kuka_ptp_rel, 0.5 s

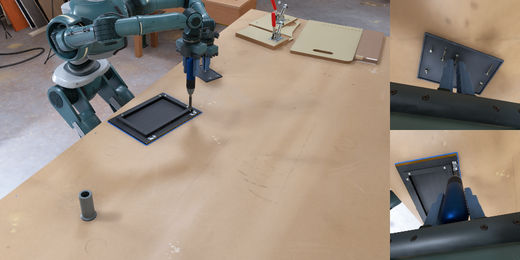R joints 116 17 -106 74 -65 90 -27, 520 -77 205, 0 -1 -100, 99 -17 0, 35. L joints 76 67 -83 116 -97 88 121, 396 294 27, 0 0 -100, 95 -31 0, 7. Torso joints 268. Base. Camera 1247 -1395 991, -39 72 -58, 88 48 2

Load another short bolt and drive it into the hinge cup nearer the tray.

R: PTP_REL {A1 -1.29, A2 0.07, A3 -0.49, A4 1.00, A5 -0.93, A6 -1.59, A7 0.68}
R: GRIP(0.0)
L: PTP_REL {A1 -1.25, A2 0.01, A3 -0.57, A4 -0.63, A5 -1.16, A6 -1.43, A7 -0.24}
L: GRIP(8.7)
